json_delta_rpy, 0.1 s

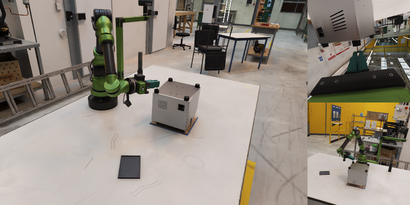R 362 -45 224, 40 91 -12, -92 40 -1, 6. Camera 752 -830 563, -40 80 -45, 88 47 5

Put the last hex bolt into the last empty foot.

{"arm": {"position": {"x": 0.0, "y": 0.0, "z": -3.5}, "grip": 0.00}}
